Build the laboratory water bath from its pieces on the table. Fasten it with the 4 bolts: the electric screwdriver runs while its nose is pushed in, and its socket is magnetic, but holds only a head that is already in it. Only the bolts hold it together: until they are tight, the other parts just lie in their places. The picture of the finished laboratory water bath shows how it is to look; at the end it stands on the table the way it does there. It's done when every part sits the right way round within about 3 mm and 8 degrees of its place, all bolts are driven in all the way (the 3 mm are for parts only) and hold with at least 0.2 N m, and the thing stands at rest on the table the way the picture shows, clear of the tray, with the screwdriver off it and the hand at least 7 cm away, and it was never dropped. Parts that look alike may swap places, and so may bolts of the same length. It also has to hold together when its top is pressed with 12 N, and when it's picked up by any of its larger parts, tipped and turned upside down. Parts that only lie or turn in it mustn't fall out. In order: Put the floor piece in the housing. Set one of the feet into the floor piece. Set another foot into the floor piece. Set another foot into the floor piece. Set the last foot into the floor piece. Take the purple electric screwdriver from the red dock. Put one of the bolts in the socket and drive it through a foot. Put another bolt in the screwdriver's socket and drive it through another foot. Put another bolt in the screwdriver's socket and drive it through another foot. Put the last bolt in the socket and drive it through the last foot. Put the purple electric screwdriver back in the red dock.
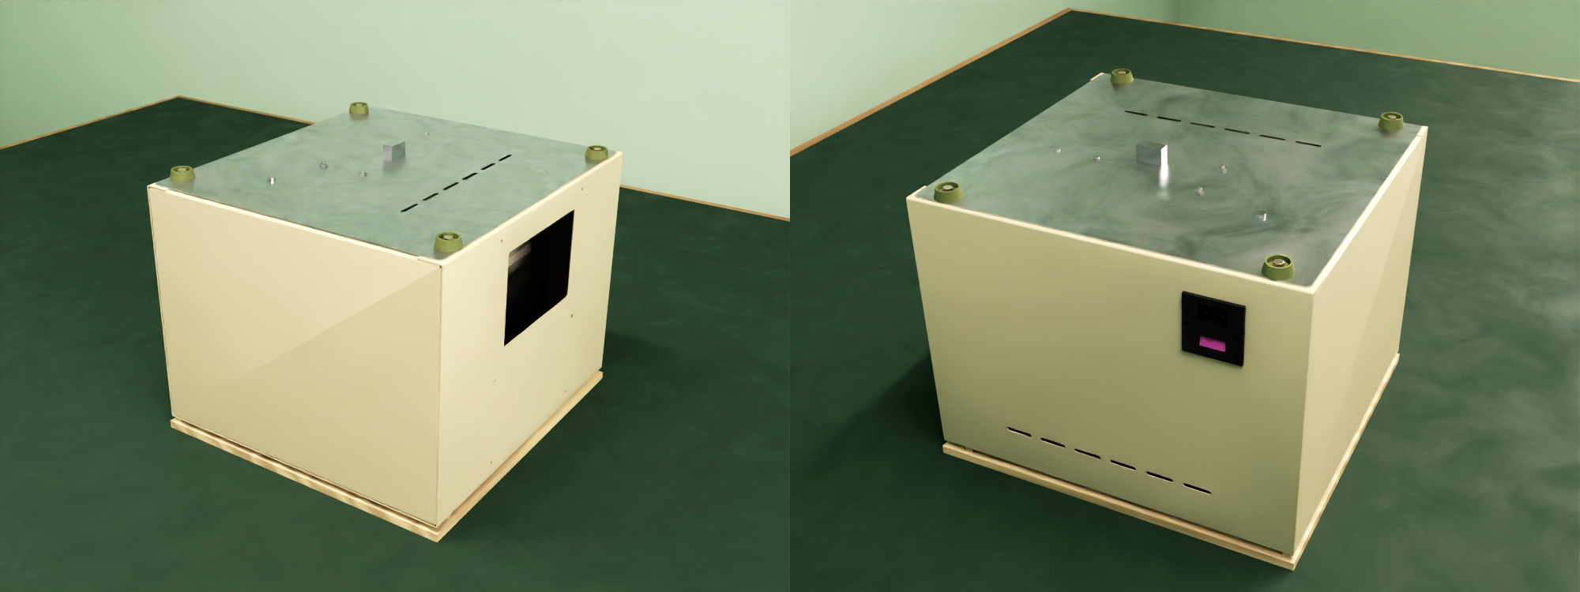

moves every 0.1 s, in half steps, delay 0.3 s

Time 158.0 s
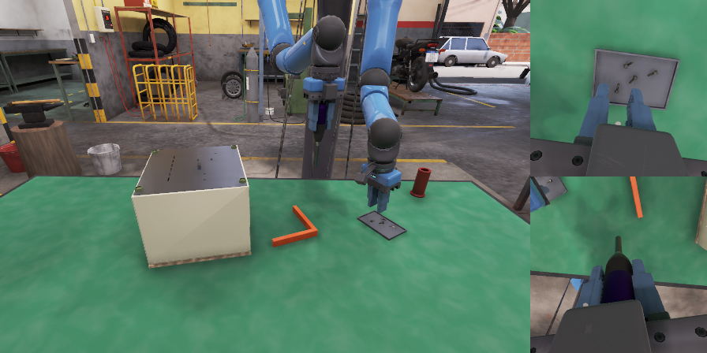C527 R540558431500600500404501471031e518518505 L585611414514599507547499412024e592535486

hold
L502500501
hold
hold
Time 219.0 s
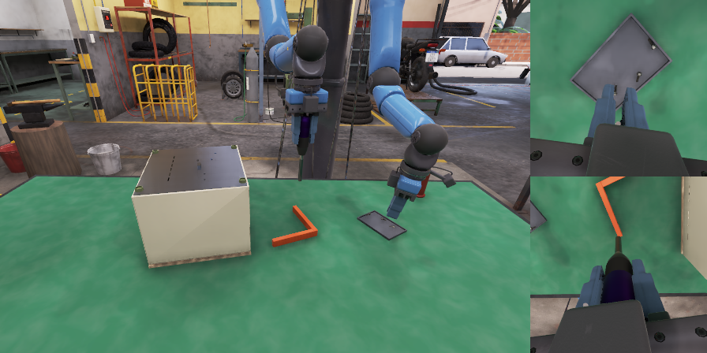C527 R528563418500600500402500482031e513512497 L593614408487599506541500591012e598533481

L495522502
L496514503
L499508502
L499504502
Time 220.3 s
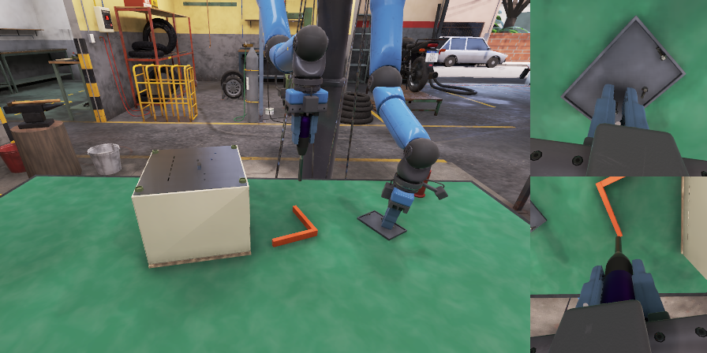C527 R528563418500600500402500482031e513512497 L592622408487599505542500591012e598532478

hold
hold
hold
hold
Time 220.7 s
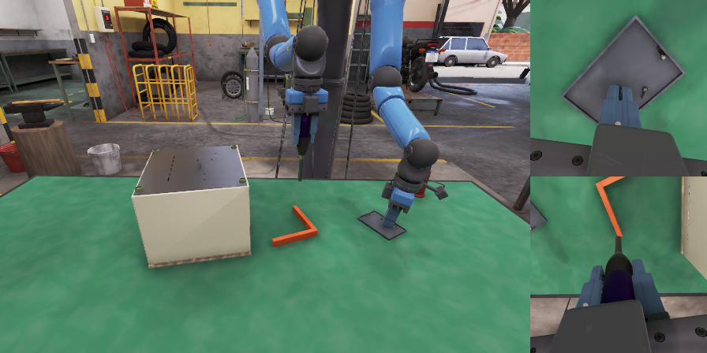C527 R528563418500600500402500482031e513512497 L592622408487599506542500591002e598532478

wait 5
L500496500500500500509
L500488500
L497480501500496504500
L494472504503488511500
L487468504505478521509
L475470505510464532500
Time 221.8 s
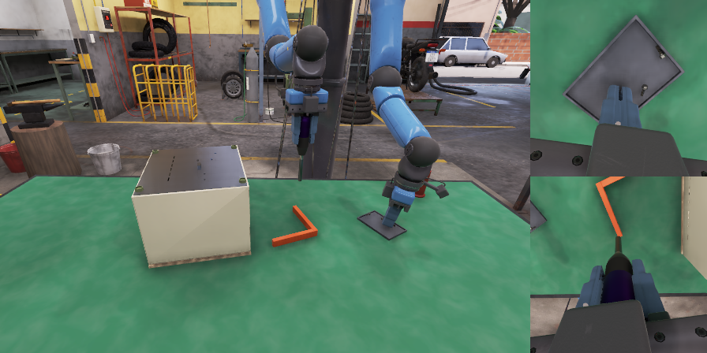C527 R528563418500600500402500482031e513512497 L592621408487599505541501591002e598533479

L466476510516454539500
L462480512520448544500
L460482513527444545500
L457482514533444546500
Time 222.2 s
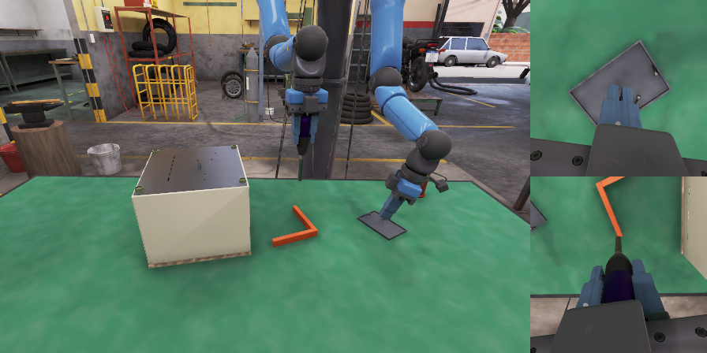C527 R528563418500600500402500482031e513512497 L586614409463593506515500599002e600533481

L457484514537446546500
L457484514541448543500
L457482514546450541500
L457482514551452542500
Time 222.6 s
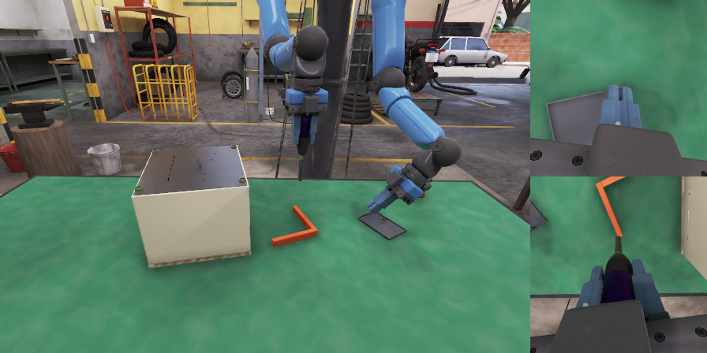C527 R528563418500600500402500482031e513512497 L578611412435576504481479596002e602533482

L456484511552452542500
L456486511557454542500
L455486513561458542500
L456486511564460542500
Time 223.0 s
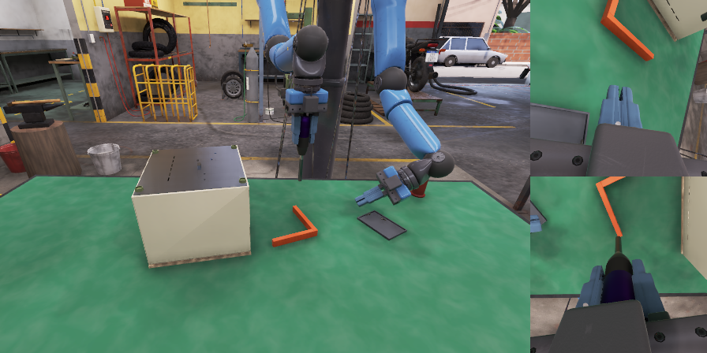C527 R528563418500600500402500482031e513512497 L568607415414550497461438568002e604533482

L456488511564460542500
L456488511566462543500
L456488511569464544500
L456488511571466545500
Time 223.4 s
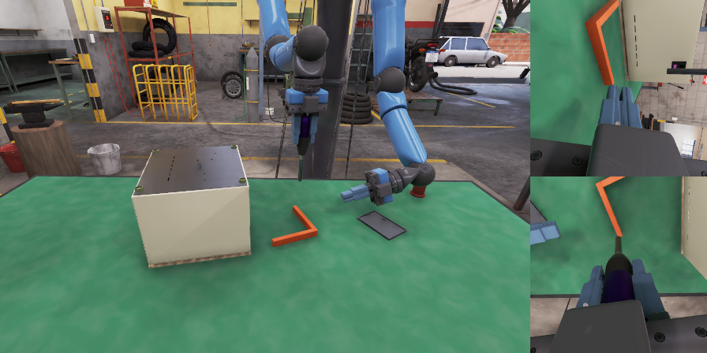C527 R528563418500600500402500482031e513512497 L558605417404525485472405517002e603534482

L455490513571468545500
L455492513571470545500
L456492511570470547500
L455494509572470548500
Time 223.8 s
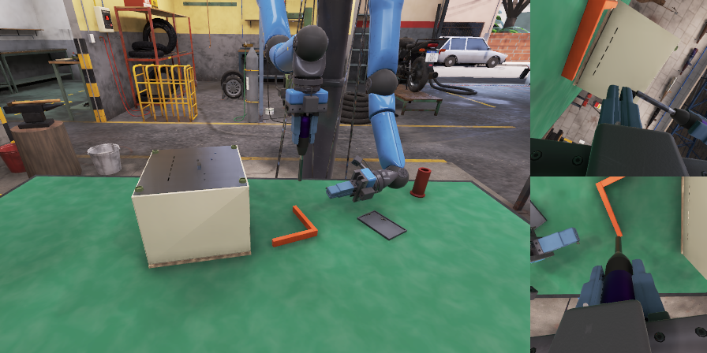C527 R528563418500600500402500482031e513512497 L547602420407505464513412455002e598536491

L456496507569472549500
L456494507564474546500
L456494502556478540500
L459496493541484530500
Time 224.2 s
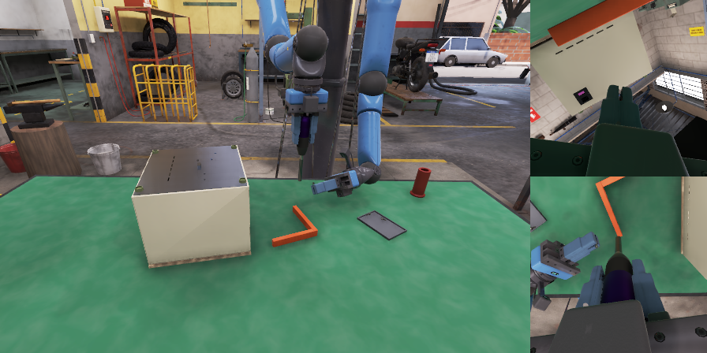C527 R528563418500600500402500482031e513512497 L538601422416498446548451427002e596538500

L465498489524490519500
L477498488512496508500
L487498491
L493498496
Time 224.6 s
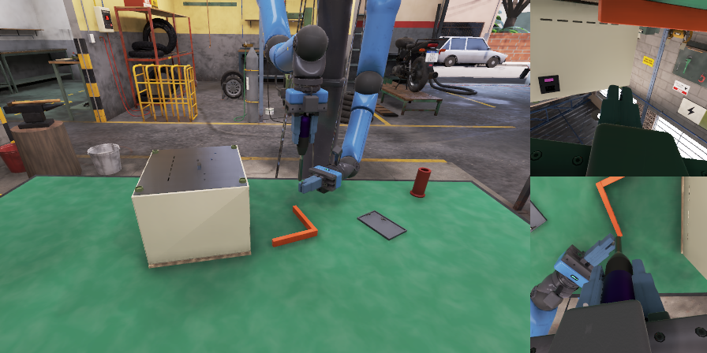C527 R528563418500600500402500482031e513512497 L528600421426499433567498426002e594538505

hold
hold
hold
hold
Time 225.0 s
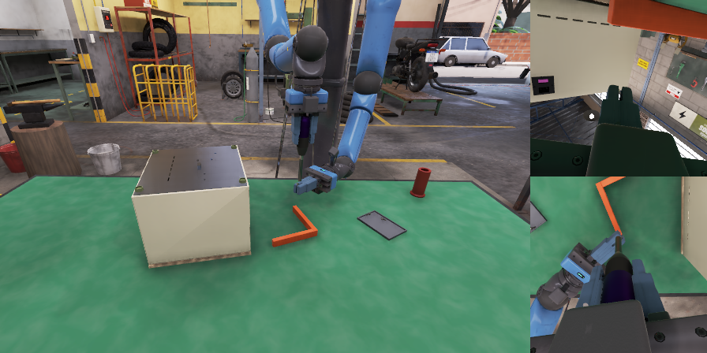C527 R528563418500600500402500482031e513512497 L526600420426500433567500426002e594538504

hold
hold
hold
hold
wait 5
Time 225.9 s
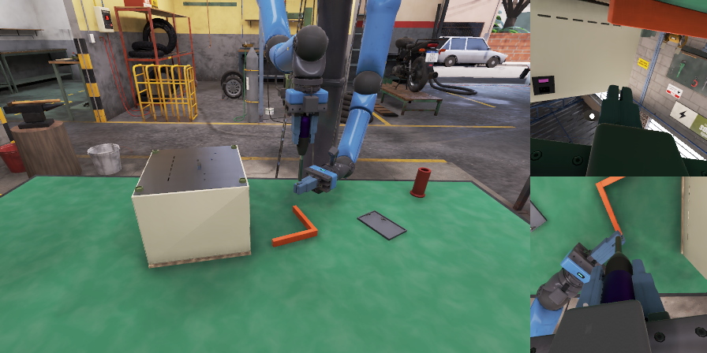C527 R528563418500600500402500482031e513512497 L526600420426500433567499426002e594538504

hold
R499500506
R498504513
R497506514
R497508510
R499508506
R499506502
R498506499
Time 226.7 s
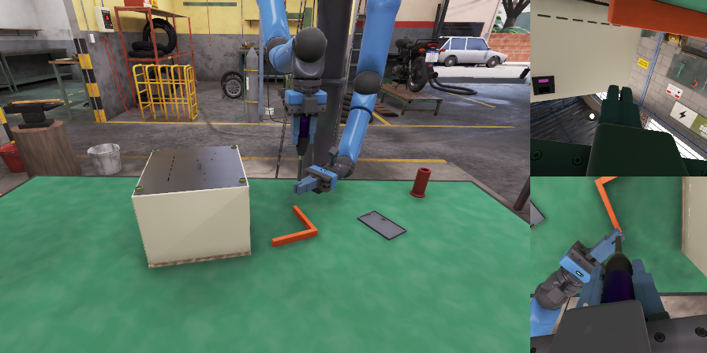C527 R527564421500600500402500482031e513514499 L526600420426500433567499426002e594538504

R496506498
R496510498 L500496500499500502509
R498512499
R498508499
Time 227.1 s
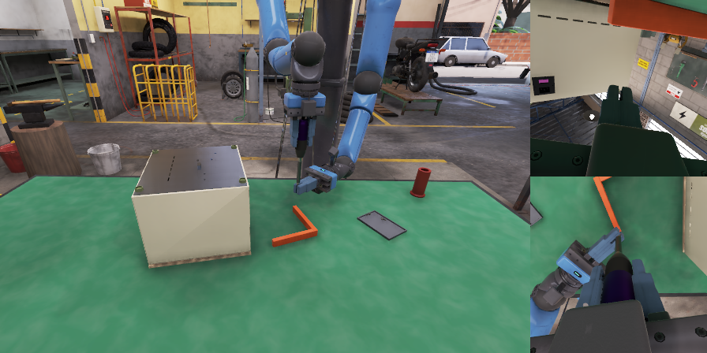C527 R527566421500600500402500482031e512514499 L526600420426500433567499426003e594538504

hold
R499498502
R501490503
R499490502
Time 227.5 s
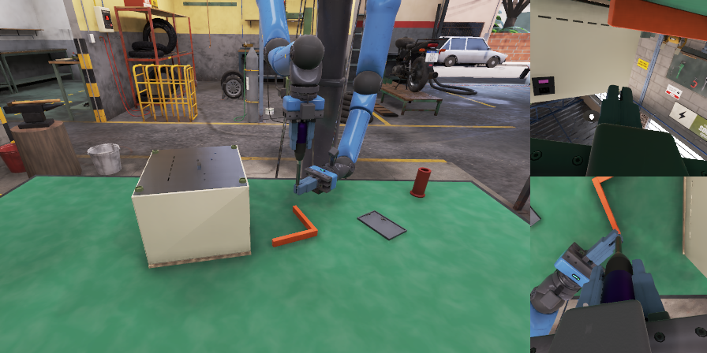C527 R526568420500600500402500482031e512514499 L526600420426500433567500426003e593538504

R500496500
R501500498
R501504498
R500506500
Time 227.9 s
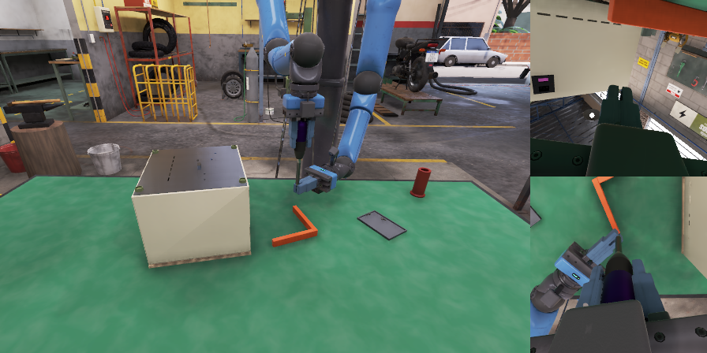C527 R526567420500600500402500482031e512514499 L526600420426499433567500426003e593538504

R499508502
R499510502
hold
R501506503
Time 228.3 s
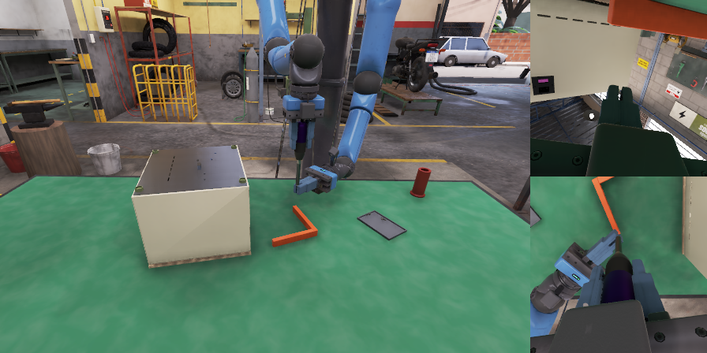C527 R526567420500600500402500482031e512513498 L526600420426500433567500426003e593538504

hold
R500506504
R499506506
R498506504
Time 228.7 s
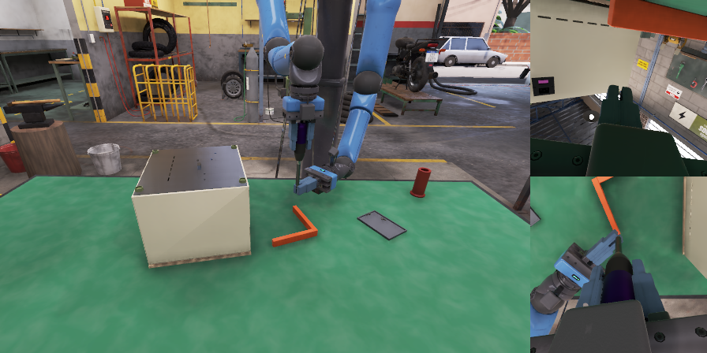C527 R526568420500600500402500482031e512514499 L526600420426500433567500426003e593538504

R497504501
R498504499
R503504499
R504504502
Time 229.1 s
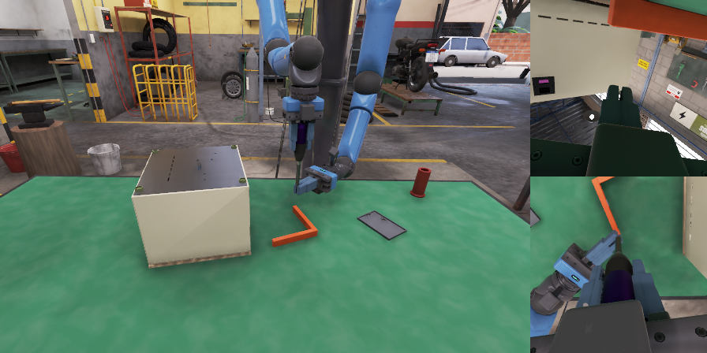C527 R526568420500600500402500482031e512514499 L526600420426500433567500426002e593538504

R502504505
R499504506
R494504504
R495502502
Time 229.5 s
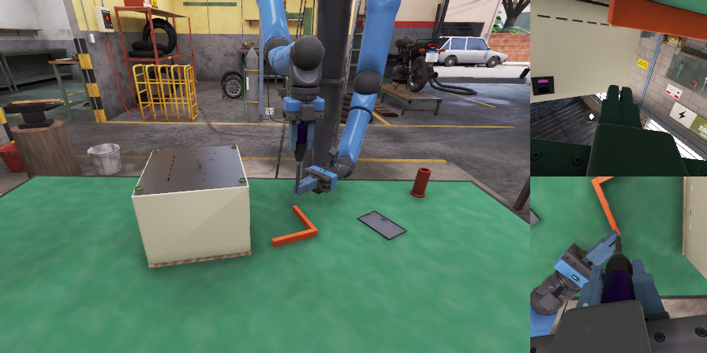C527 R526568420500600500402500482031e512513499 L526600420426500433567500426002e593538504

R500498500
R503496499
hold
hold
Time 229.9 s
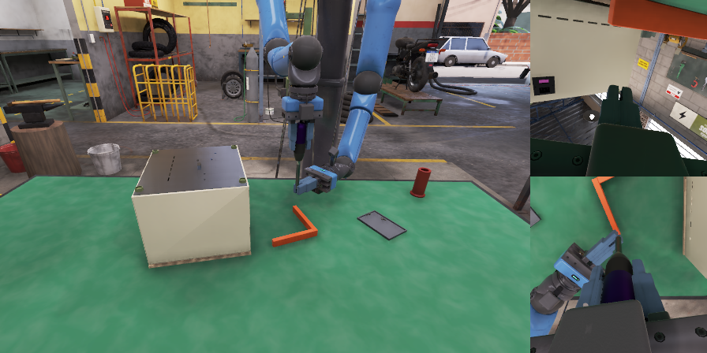C527 R526568420501600500402501482031e512514499 L526600420426500433567499426002e593538504

hold
hold
L500500500500500500514
L500500500500500500509
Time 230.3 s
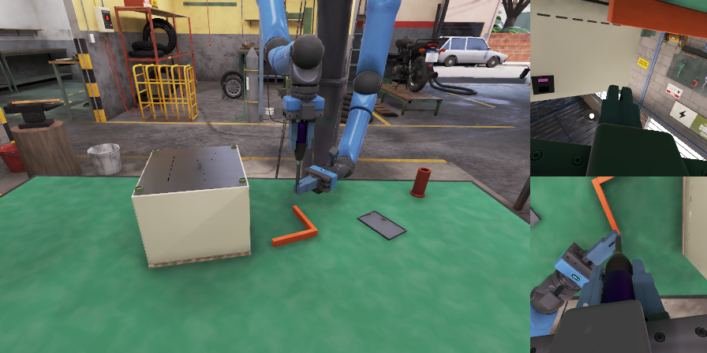C527 R526568420500600500402500482031e512514499 L526600420426500433567500426003e593538504

hold
hold
L501500503
L504502505
L507504508
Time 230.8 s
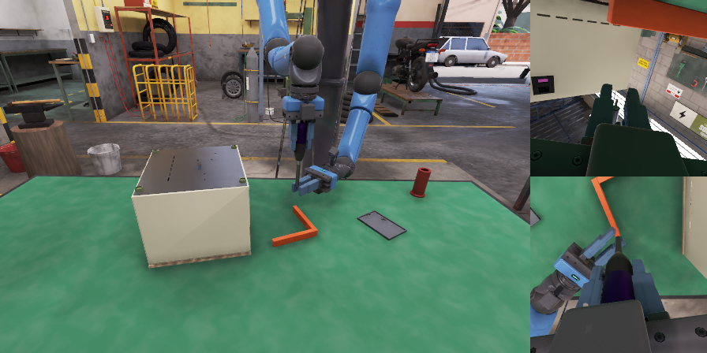C527 R526568420500600500402500482031e512514499 L526600419426500433567500426017e593538503

L510504512
L513506514
L512506513
L509506509
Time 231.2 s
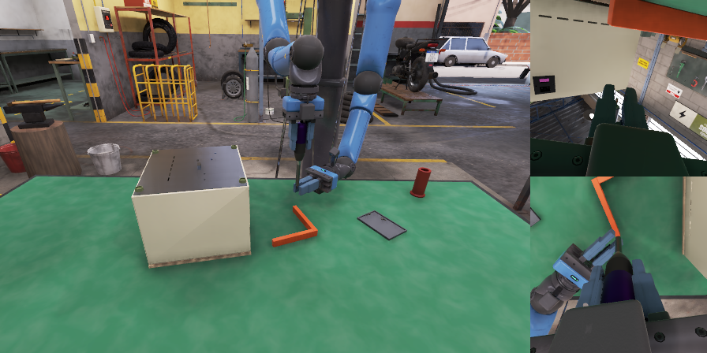C527 R526568420500600500402500482031e512514499 L527601421426500433567500426012e594538504

L504504505
L501500503
hold
hold
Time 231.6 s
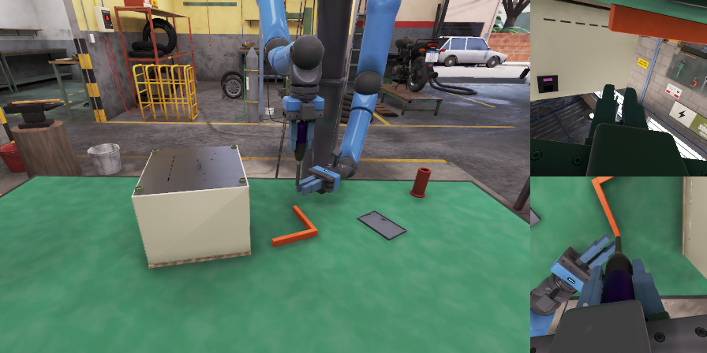C527 R526568420500600500402500482031e512514499 L529602423426500433567500426012e594538505

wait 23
B500498505
B501495516
B502490530
R499498502 B504486542
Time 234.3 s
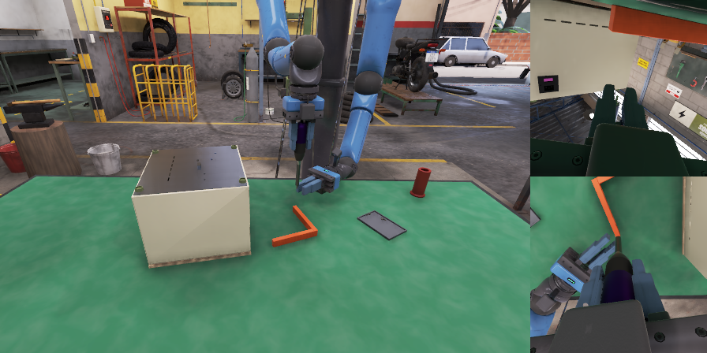C527 R526568420500600500402500482031e512514499 L529602423426500433567500426012e595538505

B505482553
B505480561
B505478567
B506477571
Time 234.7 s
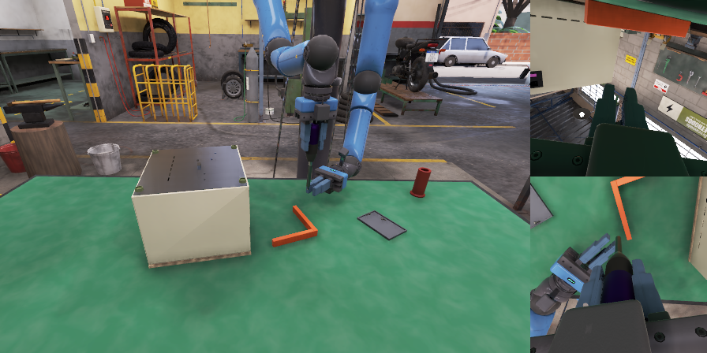C527 R538568418500600500405500469031e513514495 L540602421435500424576500435012e594538512

B507476574
B507477572
B506478567
B505480562
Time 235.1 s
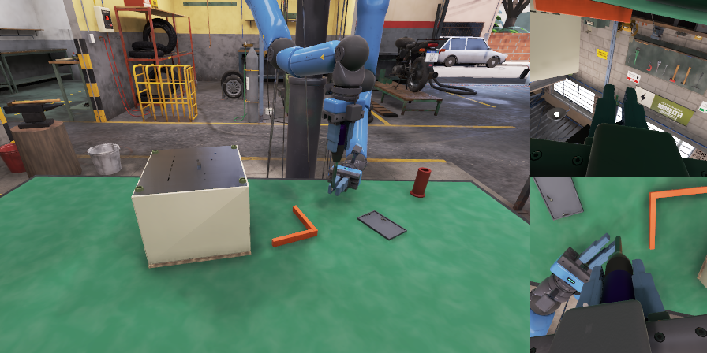C527 R557568419500600500414500449031e517514488 L559602423453500412588500453012e592538523

B504483553
B504487542
B503490530
B501495516
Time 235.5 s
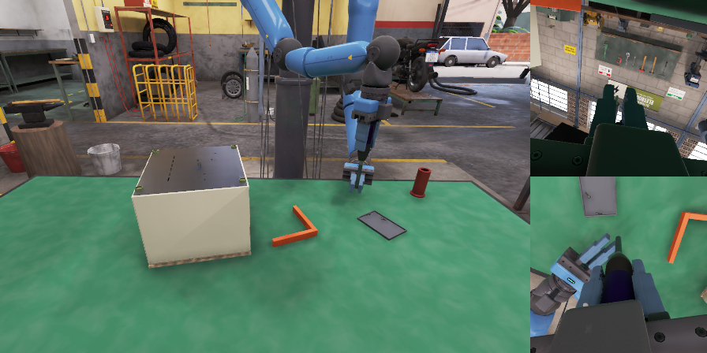C527 R573568423500600500425500434031e521514483 L574602426471500404596500471012e588538531

hold
hold
hold
hold
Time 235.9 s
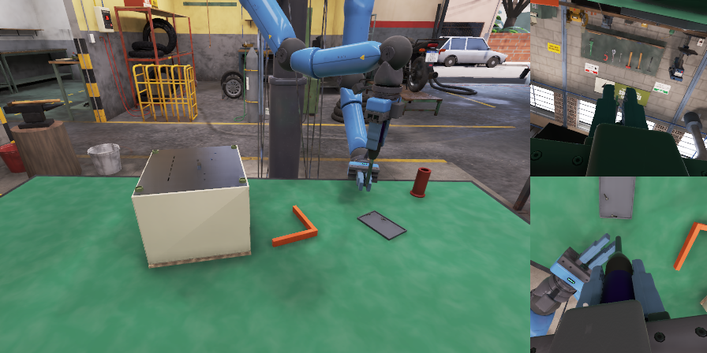C527 R578568424500600500429500430031e522514482 L579602428477500403597500477012e587538534

hold
hold
hold
hold
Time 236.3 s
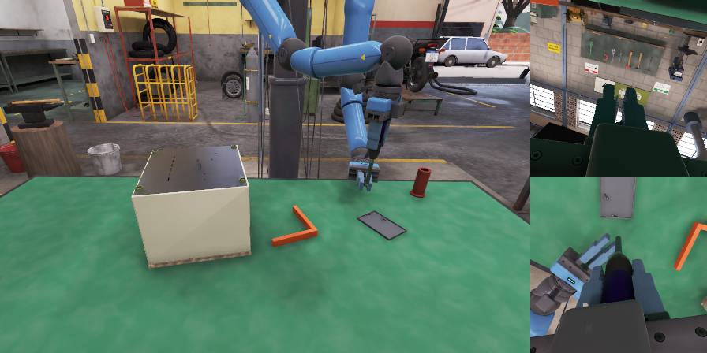C527 R578568425500600500429500430031e522514482 L579602428477500403597500477012e587538533

hold
hold
hold
hold
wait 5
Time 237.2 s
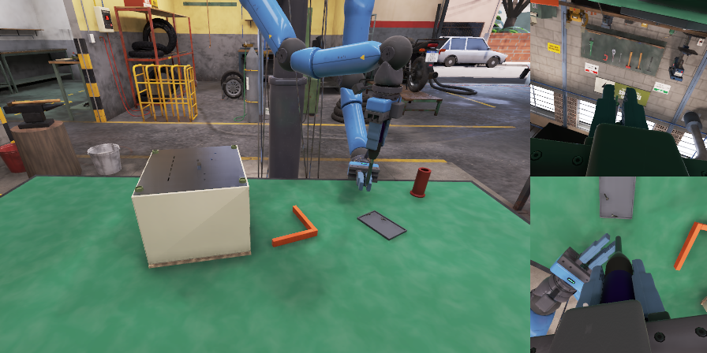C527 R578568424500600500429500430031e522514482 L579602428476500403597500476012e587538533

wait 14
R497494501
R492486498500502500500
R481474493500508500500
R464462486500512500500 L501500503
R444456478500516500500
R427454472500520500500 L501500503
R419456465498522499500
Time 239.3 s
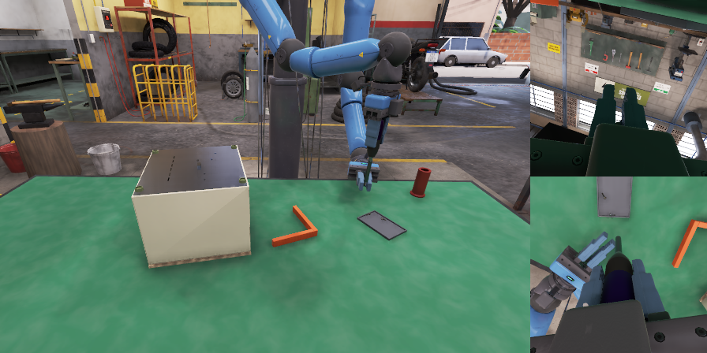C527 R576565424500600500427500432031e521514482 L579602428476500403597500476012e587538533

R416460462495520497500 L502498501
R414464461491518495500 L502498501
R416464462487518491500 L503498504
R418466463486518493500
